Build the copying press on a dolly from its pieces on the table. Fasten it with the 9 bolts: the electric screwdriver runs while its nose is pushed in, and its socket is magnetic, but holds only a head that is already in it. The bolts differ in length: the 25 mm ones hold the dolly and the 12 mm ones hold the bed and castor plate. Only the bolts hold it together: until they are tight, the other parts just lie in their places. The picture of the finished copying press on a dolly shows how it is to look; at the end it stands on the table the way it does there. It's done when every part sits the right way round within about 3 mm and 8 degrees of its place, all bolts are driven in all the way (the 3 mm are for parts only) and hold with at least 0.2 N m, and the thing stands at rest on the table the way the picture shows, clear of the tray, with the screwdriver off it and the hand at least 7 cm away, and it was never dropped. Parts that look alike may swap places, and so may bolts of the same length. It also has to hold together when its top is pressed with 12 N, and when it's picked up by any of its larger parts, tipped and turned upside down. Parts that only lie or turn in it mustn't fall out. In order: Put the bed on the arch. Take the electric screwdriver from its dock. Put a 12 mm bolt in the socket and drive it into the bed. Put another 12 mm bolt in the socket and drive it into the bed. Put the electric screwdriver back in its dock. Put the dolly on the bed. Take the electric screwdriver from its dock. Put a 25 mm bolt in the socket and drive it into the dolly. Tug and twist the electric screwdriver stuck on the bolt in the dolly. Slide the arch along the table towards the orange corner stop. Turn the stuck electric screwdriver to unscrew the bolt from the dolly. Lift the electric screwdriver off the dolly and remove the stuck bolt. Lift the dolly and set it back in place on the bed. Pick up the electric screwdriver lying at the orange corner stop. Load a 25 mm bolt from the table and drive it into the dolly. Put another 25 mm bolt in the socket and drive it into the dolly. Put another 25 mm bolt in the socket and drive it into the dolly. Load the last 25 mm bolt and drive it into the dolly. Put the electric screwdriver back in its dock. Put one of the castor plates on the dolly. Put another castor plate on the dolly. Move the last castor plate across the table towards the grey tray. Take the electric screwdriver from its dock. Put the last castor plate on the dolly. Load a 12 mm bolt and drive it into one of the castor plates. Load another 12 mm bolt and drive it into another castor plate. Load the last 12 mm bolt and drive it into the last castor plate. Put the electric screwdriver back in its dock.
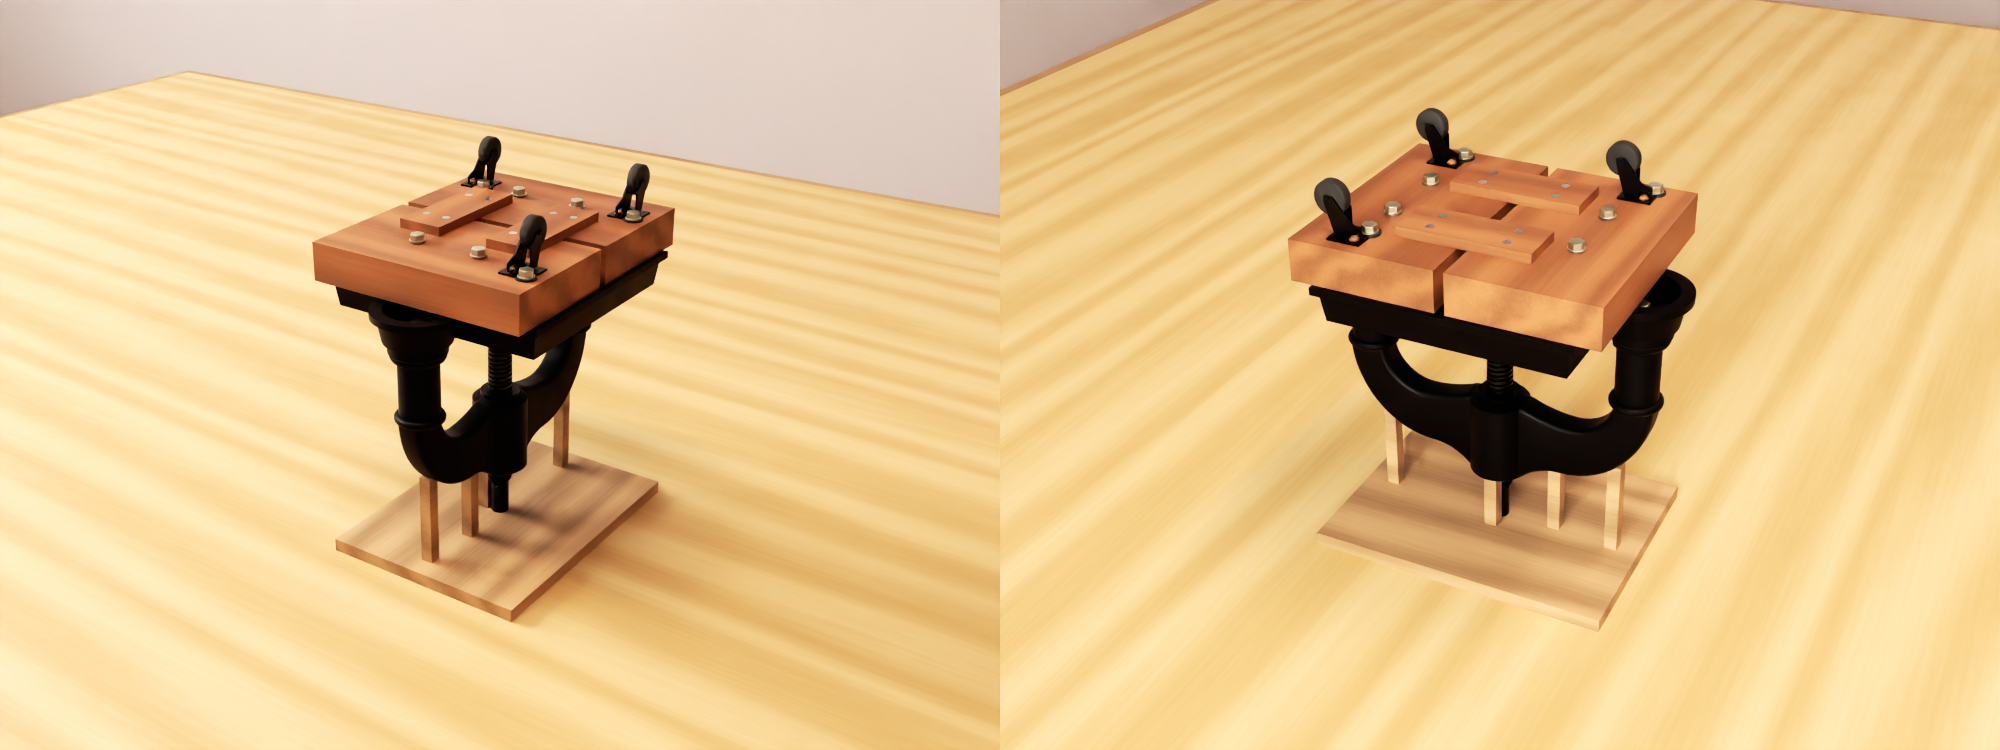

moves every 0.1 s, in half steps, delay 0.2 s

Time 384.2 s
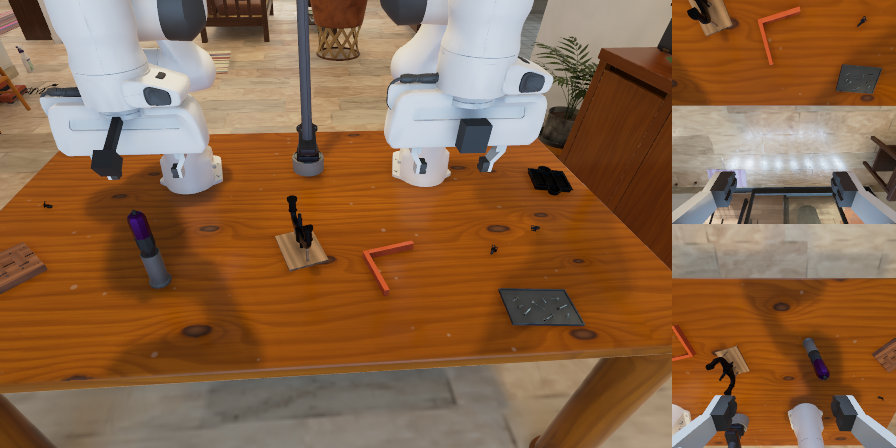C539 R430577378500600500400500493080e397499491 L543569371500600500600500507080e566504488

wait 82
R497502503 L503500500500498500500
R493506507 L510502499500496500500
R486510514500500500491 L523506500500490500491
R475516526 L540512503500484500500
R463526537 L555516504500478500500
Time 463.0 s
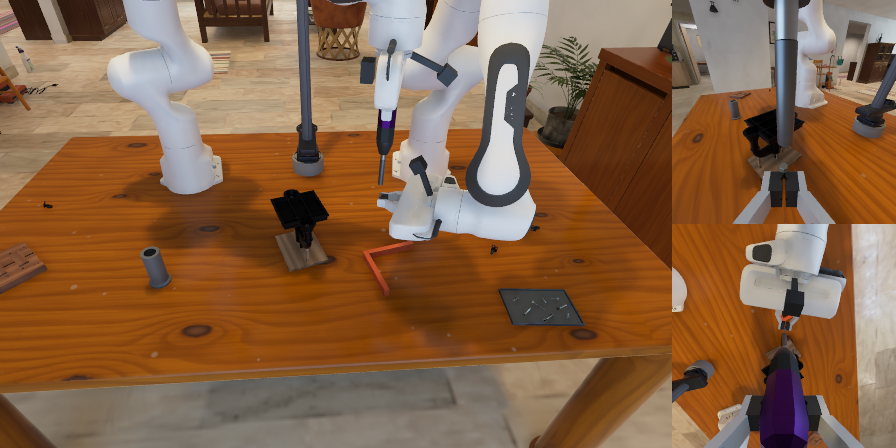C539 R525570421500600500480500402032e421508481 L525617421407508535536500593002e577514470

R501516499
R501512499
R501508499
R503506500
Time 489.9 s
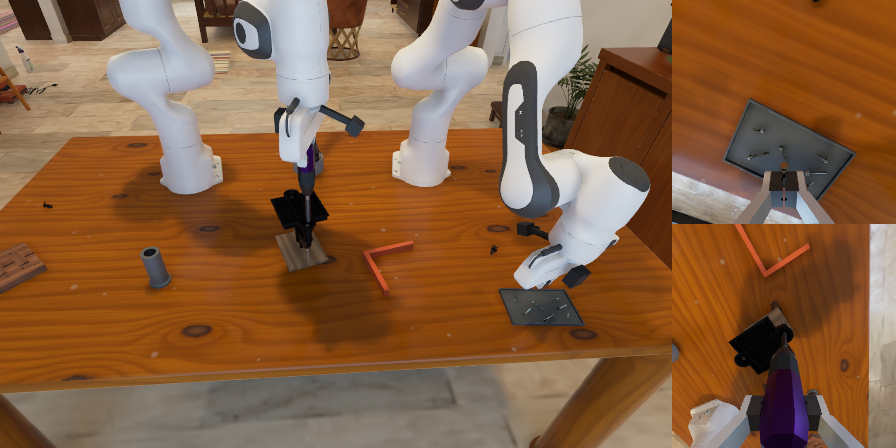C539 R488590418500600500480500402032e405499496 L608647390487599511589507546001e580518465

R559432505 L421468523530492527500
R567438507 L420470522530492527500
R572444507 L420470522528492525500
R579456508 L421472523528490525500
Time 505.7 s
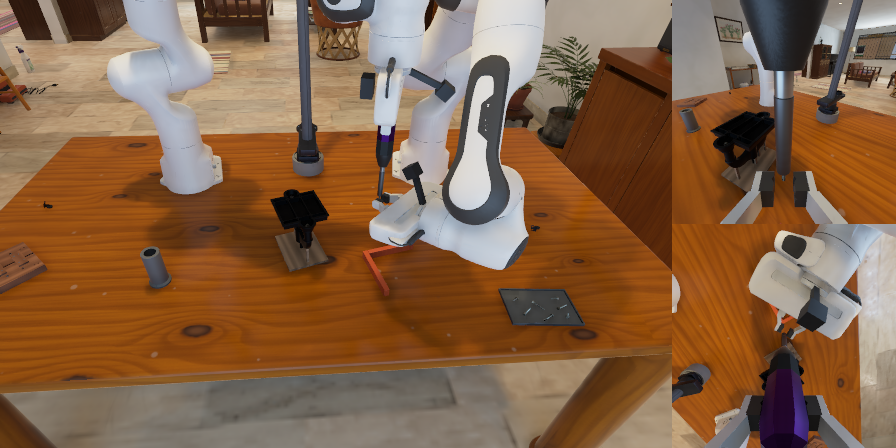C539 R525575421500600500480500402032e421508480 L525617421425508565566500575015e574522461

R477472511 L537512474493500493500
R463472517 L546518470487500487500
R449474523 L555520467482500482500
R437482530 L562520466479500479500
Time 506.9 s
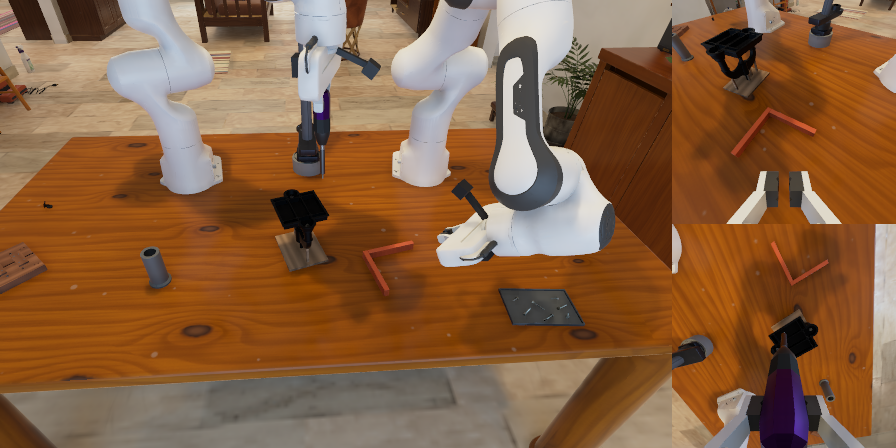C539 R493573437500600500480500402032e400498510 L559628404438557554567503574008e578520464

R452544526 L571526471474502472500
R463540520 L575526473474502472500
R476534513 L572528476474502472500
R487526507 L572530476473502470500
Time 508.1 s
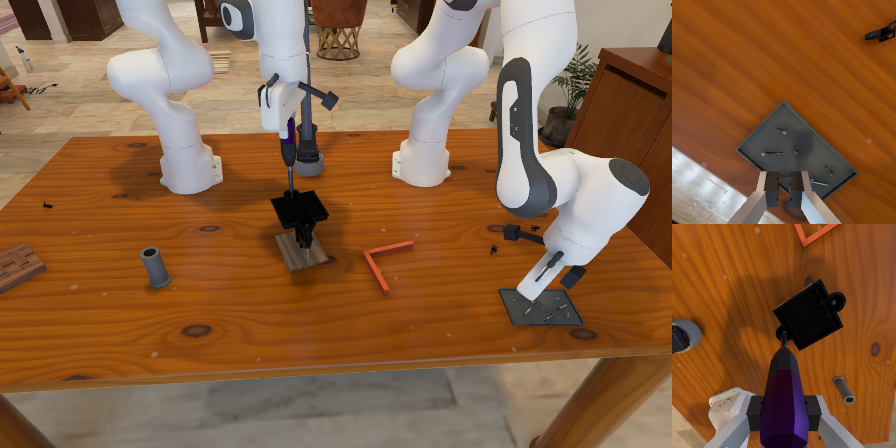C539 R476591445500600500480500402032e392499521 L606648387488599510573502569008e577520464

L511532497491500489500
L504520499
L500510500
hold
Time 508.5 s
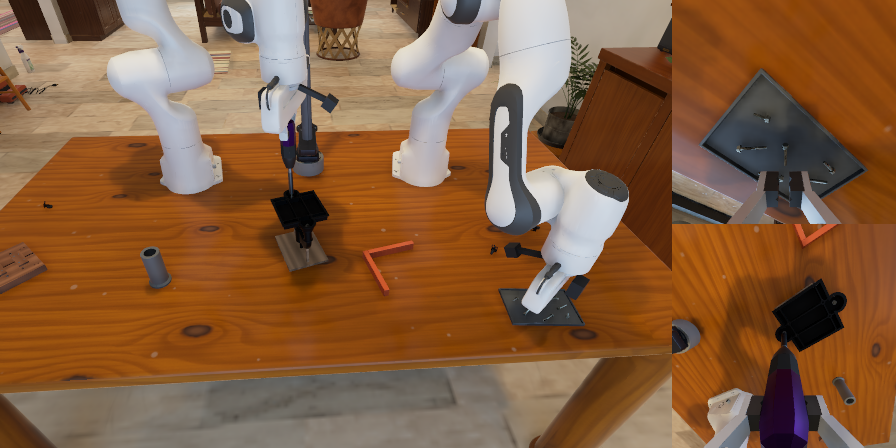C539 R476592445500600500480500402032e392499520 L611656385499600501573500568008e577524459

hold
hold
hold
hold
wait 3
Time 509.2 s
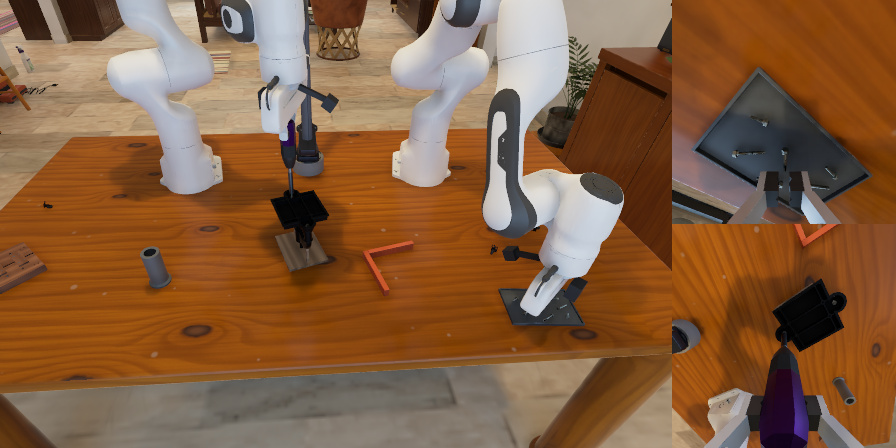C539 R476592445500600500480500402032e392499520 L611658385500600500573500568008e577525459

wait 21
R500494500 L501504499
R500490500 L501508499
L501512501
L500512500
R499500499 L500512500
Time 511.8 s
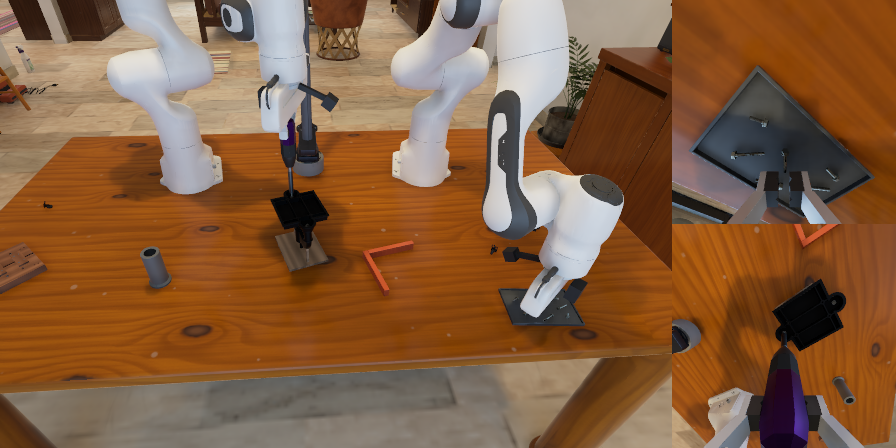C539 R476591445500600500480500402032e392499521 L612659385500600500573500568008e577525458

R499502499 L499510501
R500506500 L501506501
R501506501 L500504500
hold
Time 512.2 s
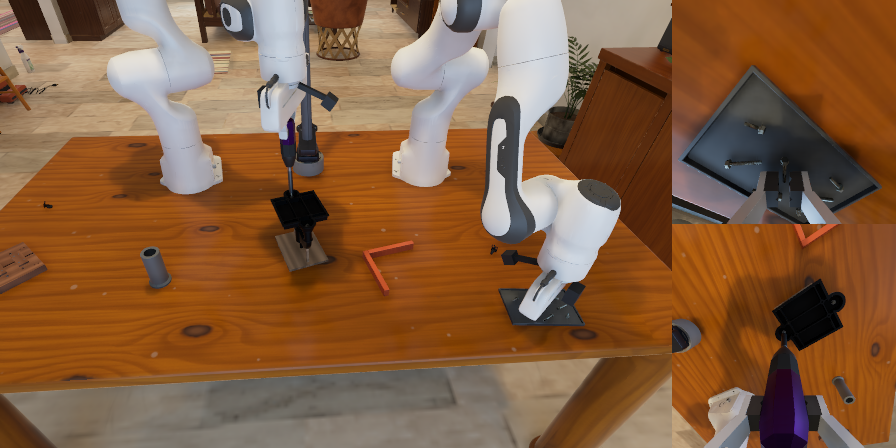C539 R476591445500600500480500402032e392499520 L612661386500600500573500568008e577527457

L499502499
L500502500
hold
hold
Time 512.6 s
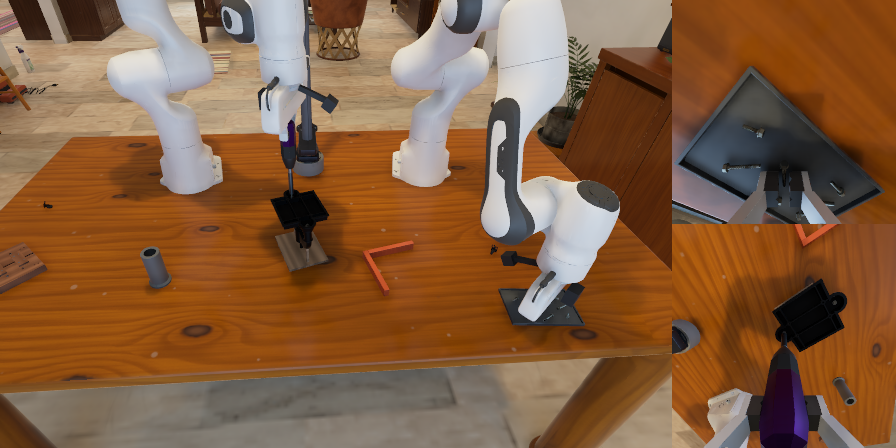C539 R476592445500600500480500402032e392499520 L612662385500600500573500568008e577527457

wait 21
R499500501 L500500500500502500497
R500502500
R500504500
R500504500 L500500500500500500497
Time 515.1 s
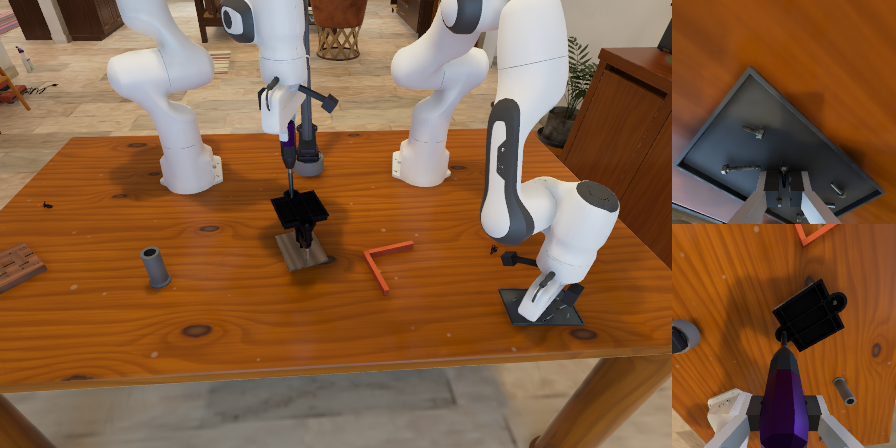C539 R476592445500600500480500402032e392499520 L612662385500600500574500568007e578527457

R499502499
hold
R500500497
hold
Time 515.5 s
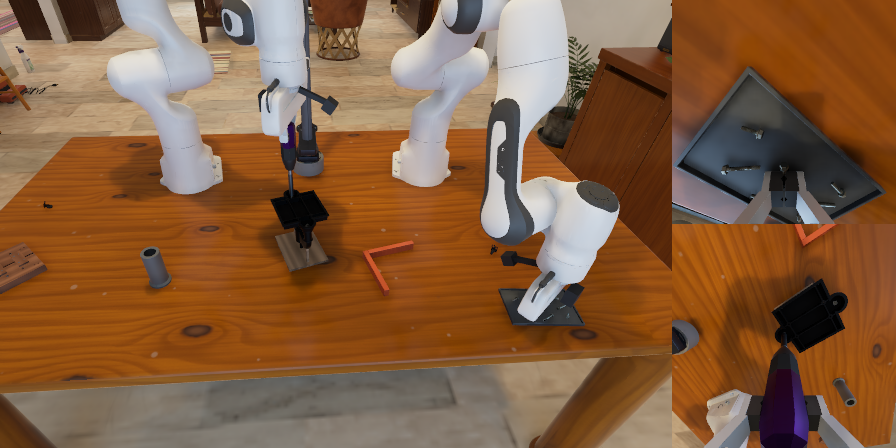C539 R476593445500600500480500402032e393498520 L612662385500600500574500567002e578527457

L500498500
L500494500
R501500501 L500490500
L500486500
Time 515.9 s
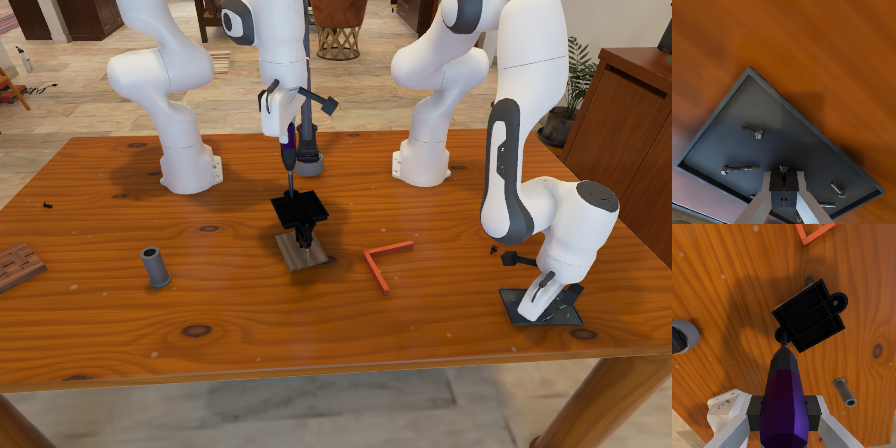C539 R476593445500600501480500402032e393498519 L612662386500600500574500567001e578527457

R499500501 L500482500
L500482500
R497500500 L500486500
hold
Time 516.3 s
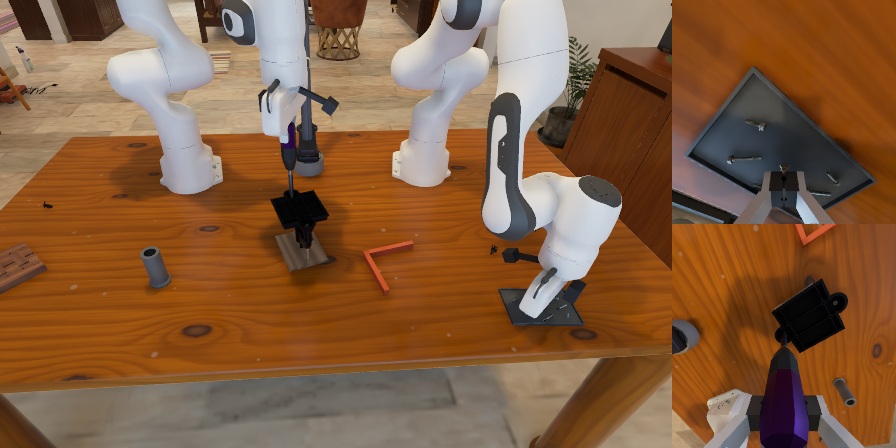C539 R476593445500600500480500402032e393498520 L612659385500600500574500568001e577525458

R499502499
R500504500
R500508500
R501510501
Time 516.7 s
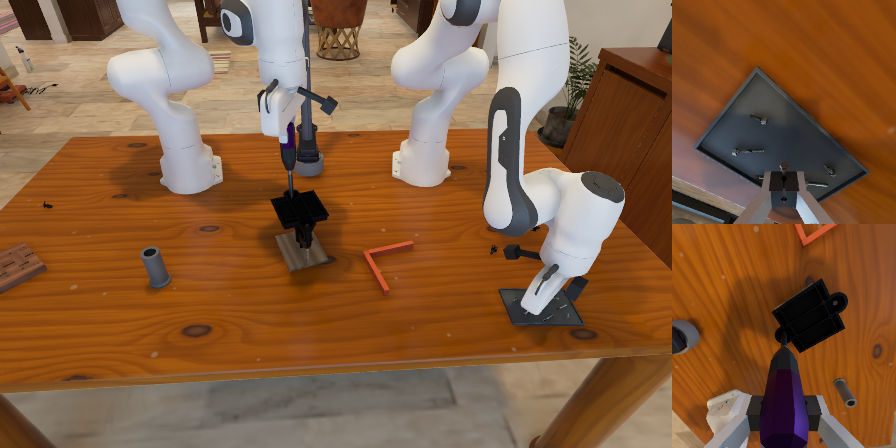C539 R476593445500600500480500402032e393498520 L612657385500600500574500567001e577524459

R500510500
R500510500
hold
hold
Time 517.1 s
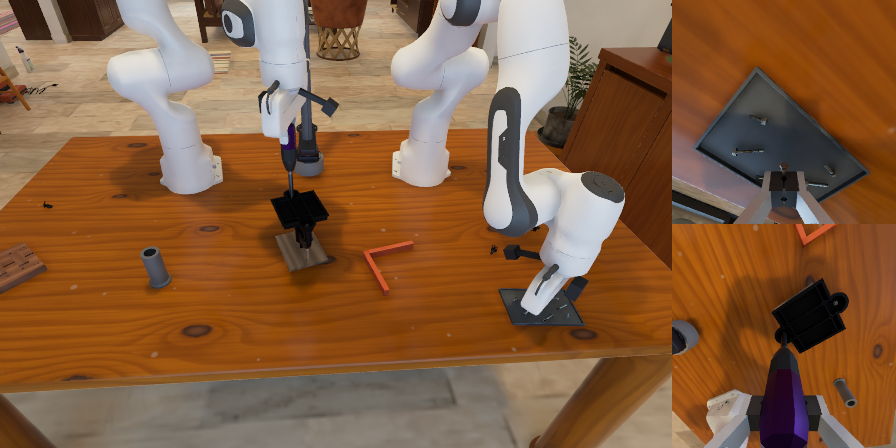C539 R476594445500600500480500402032e393498519 L612657385500600500574500567001e577524459

hold
R500508500
hold
hold
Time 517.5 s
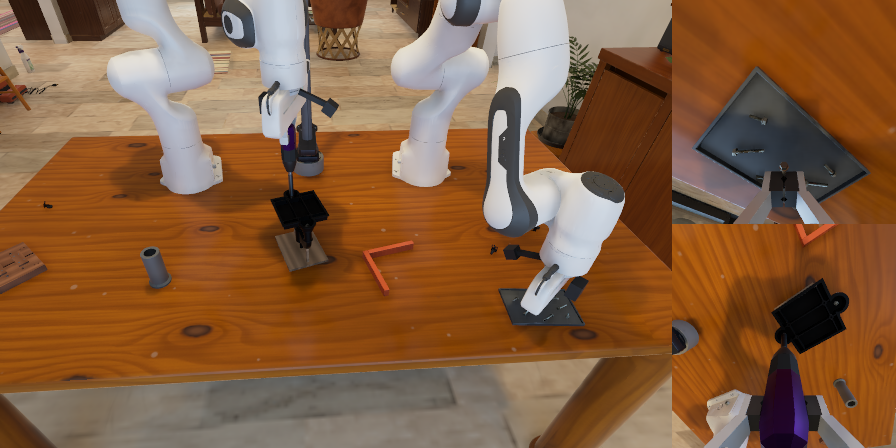C539 R476594445500600500480500402032e393498519 L612657385500600500574500567001e577524459

hold
hold
hold
hold
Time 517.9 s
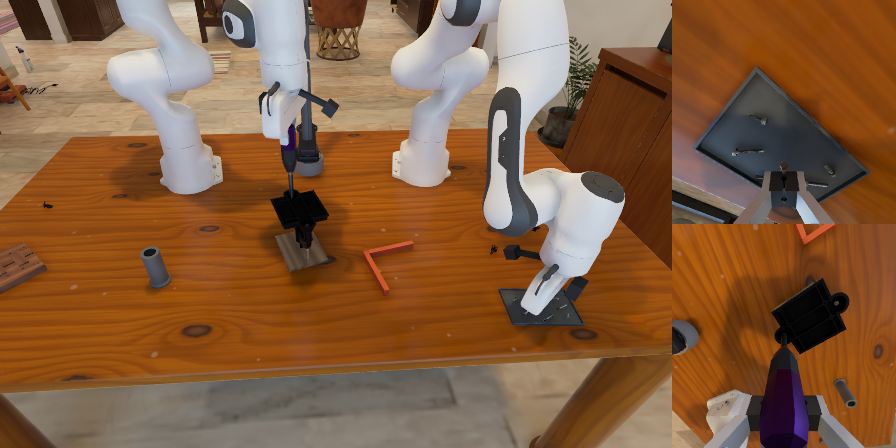C539 R476594445499600500480500402032e393498519 L612657385500600500574500567001e577524459

R500508500
hold
R499508501
hold
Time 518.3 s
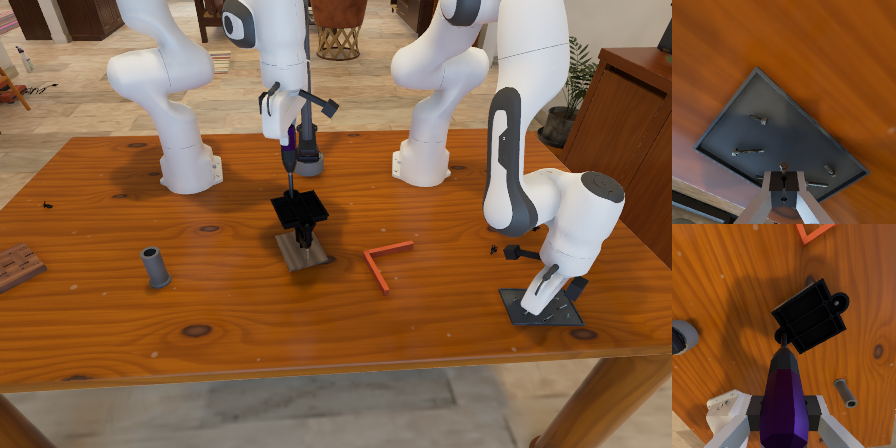C539 R476594445499600500480500402032e394498519 L612657385500600500574500567001e577524459

hold
hold
hold
R500508500
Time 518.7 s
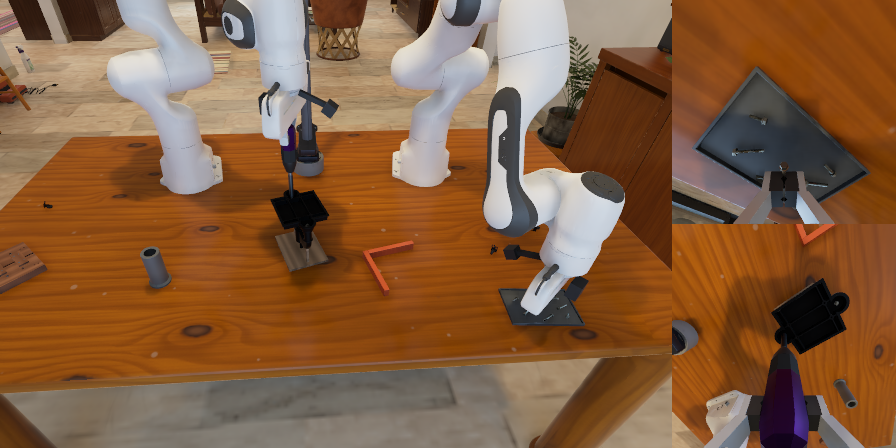C539 R476594445500600500480500402032e393498519 L612657385500600500574500567001e577524459

hold
hold
hold
hold
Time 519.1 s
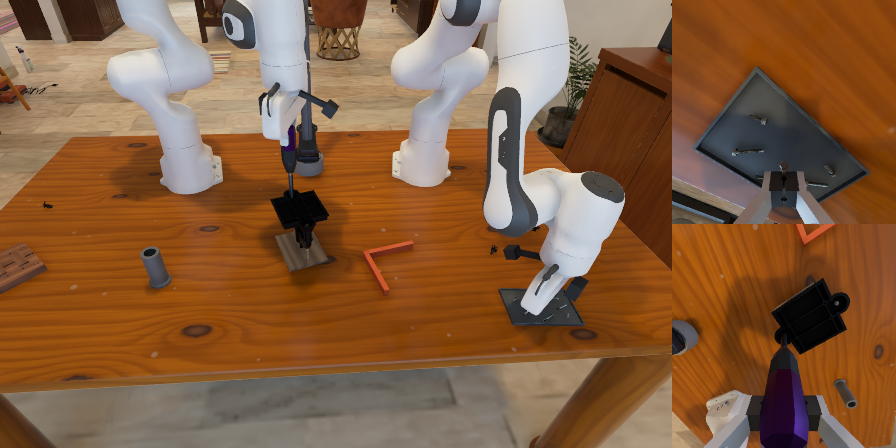C539 R476594445499600500480500402032e393498519 L612657385500600500574500567001e577524459

R499508501
hold
hold
hold
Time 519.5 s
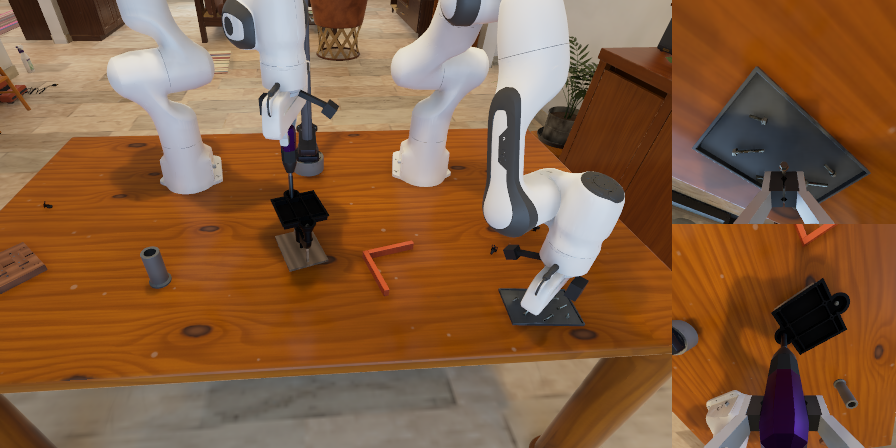C539 R476595445500600500480500402032e393498519 L612657385500600500574500567001e577524459

R500506500
hold
hold
hold
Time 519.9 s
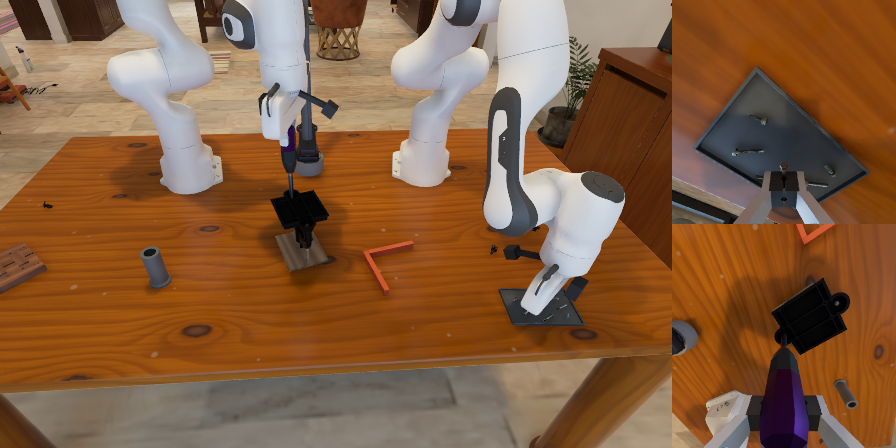C539 R476595445500600500480500402032e393498519 L612657385500600500574500567001e577524459

hold
hold
hold
hold
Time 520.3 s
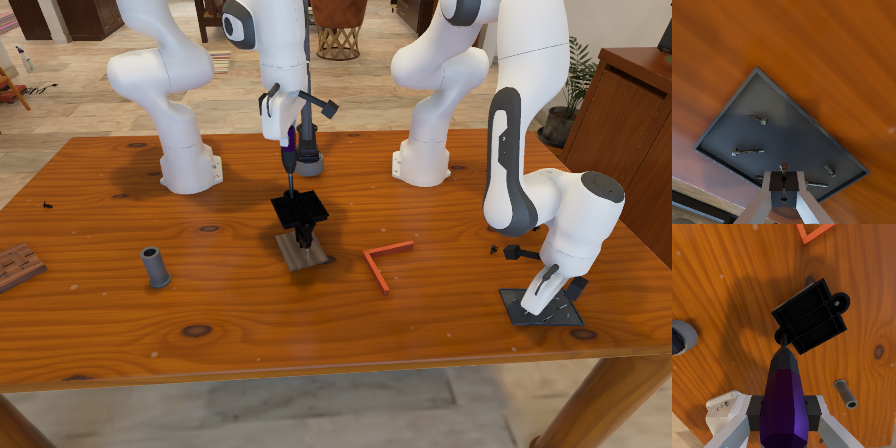C539 R476595445500600500481500402032e393498519 L612657385500600500574500567001e577524459

hold
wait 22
L500496500
R500502500 L497492500501498501500
R499498499 L493482501503498506500
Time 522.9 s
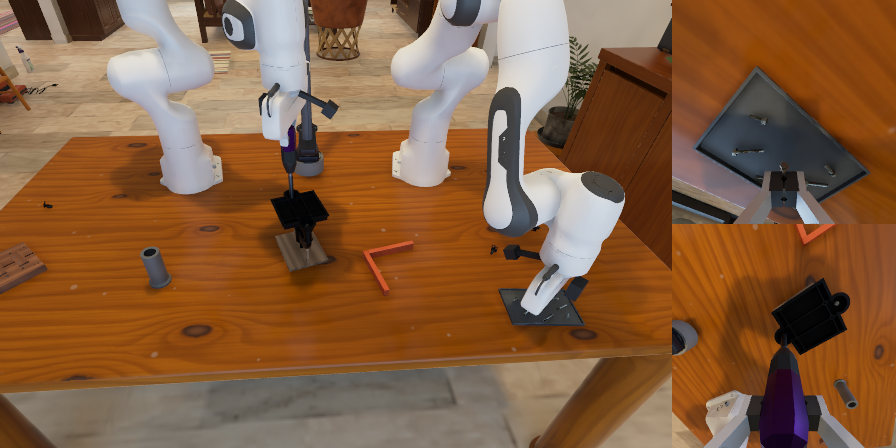C539 R476595445500600500480500402032e393498519 L612657385500600500574500567001e577524459

R499490499 L484474504507500510500
R496480496 L475464509511500514500
R490466490 L462458513518498518500
R477456480 L453456516520498523500
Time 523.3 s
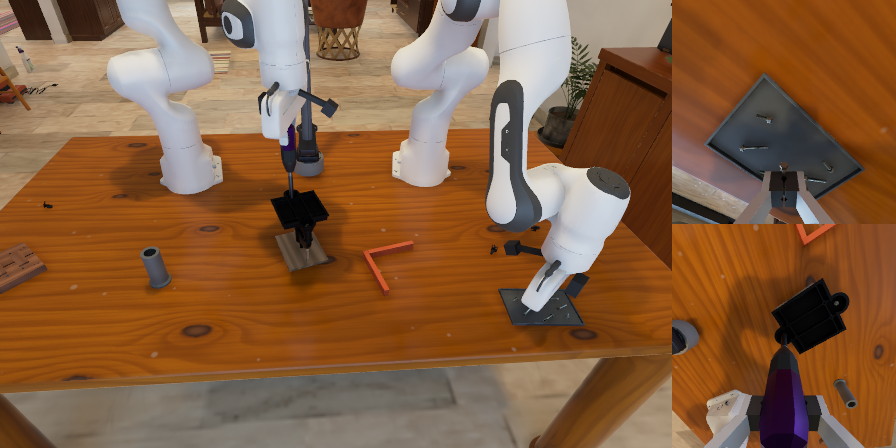C539 R476594445500600501480501402032e393498519 L610654386496600502573501568001e577522461

R463454472 L444458517523498525500
R447458459 L438462520524498527500
R433470448 L435466520524498527500
R423482444 L436470522524498527500
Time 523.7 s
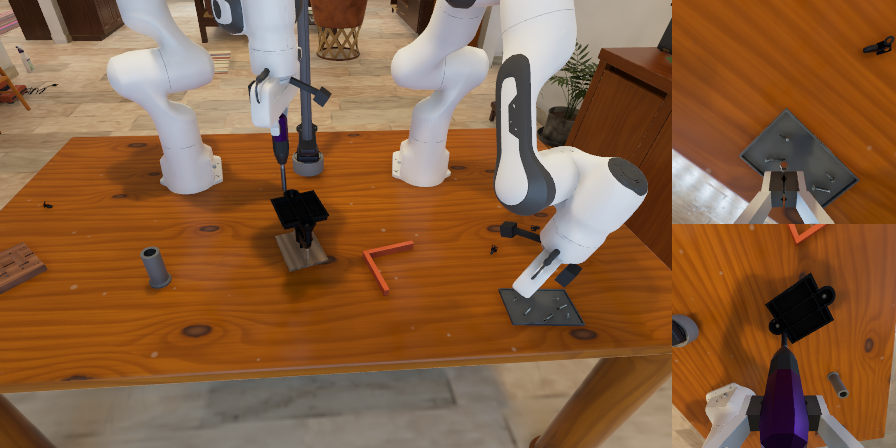C539 R471586441500600500480500402032e390499523 L600645389481597516572502569001e577518465

R418490444 L434474524526498528500
R415494447 L432474526526498528500
R415498450 L432476526526498528500
R413502451 L431476524526498528500
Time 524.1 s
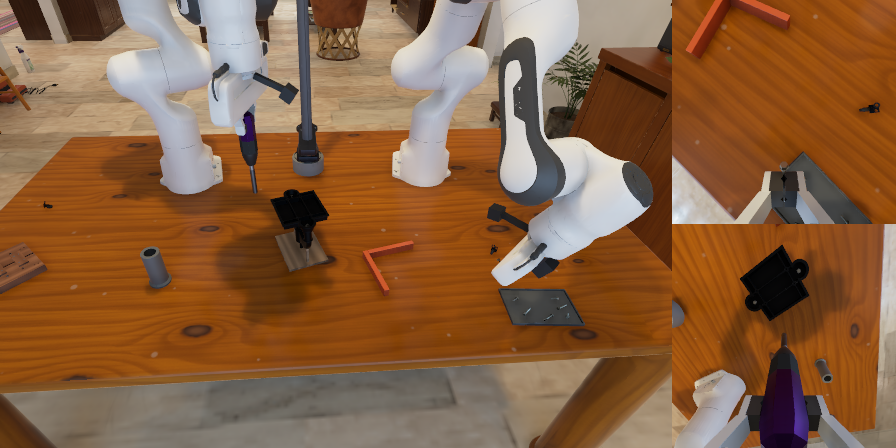C539 R453581428500600500481500402032e387499524 L585638395461586534570504571001e578517466

R411506451 L434476524526498528500
R408510451 L432476523524498527500
R408512451 L434476524524498527500
R409516452 L432476526527498527500
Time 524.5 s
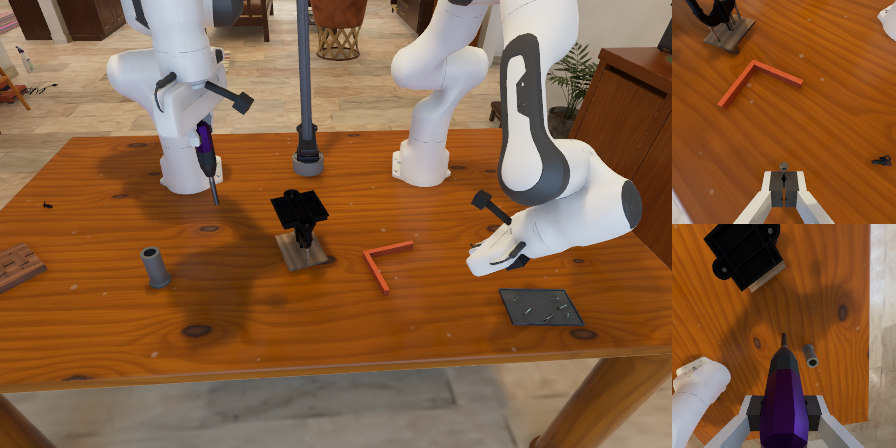C539 R434583418500600500481500402032e386499523 L570632400446570547568504573001e578519465

R413520457 L432478526527498527500
R421530464 L431478527524498527500
R431538471 L434478527524498527500
R445542479 L434480527527500527500
